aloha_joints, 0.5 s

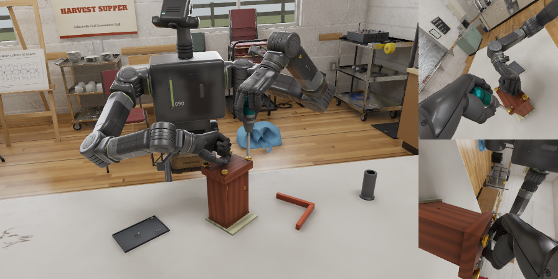R joints 65 20 -54 88 111 -69 -125, 474 86 200, 36 78 -50, -91 42 0, 0, tips 17 37 106, 18 57 108, 6 43 74, -10 40 66, -22 39 59. L joints 82 42 -41 104 92 -91 -2, 464 144 336, 3 -6 -100, -50 86 -7, 26, tips 15 -29 124, 24 -69 125, 7 -71 125, -10 -43 56, -22 -42 51. Torso joints 246. Base. Camera 1331 -71 654, -91 10 -40, 13 99 -5
[1.433, 0.741, -0.707, 1.822, 1.611, -1.586, -0.027, 0.27, 0.015, -0.029, 0.124, 0.024, -0.069, 0.125, 0.007, -0.071, 0.125, -0.010, -0.043, 0.056, -0.022, -0.042, 0.051, 1.128, 0.352, -0.936, 1.528, 1.938, -1.199, -2.183, 0.00, 0.017, 0.037, 0.106, 0.018, 0.057, 0.108, 0.006, 0.043, 0.074, -0.010, 0.040, 0.066, -0.022, 0.039, 0.059, 0.246, 0.000, 0.000, 0.000]

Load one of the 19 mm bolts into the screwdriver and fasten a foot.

[1.432, 0.741, -0.709, 1.818, 1.611, -1.587, -0.030, 0.12, 0.017, -0.057, 0.113, 0.021, -0.055, 0.121, 0.006, -0.055, 0.119, -0.010, -0.043, 0.057, -0.022, -0.041, 0.051, 1.112, 0.350, -0.938, 1.518, 1.933, -1.199, -2.203, 0.00, 0.018, 0.038, 0.106, 0.018, 0.056, 0.108, 0.006, 0.043, 0.074, -0.010, 0.040, 0.066, -0.021, 0.040, 0.059, 0.245, 0.000, 0.000, 0.000]
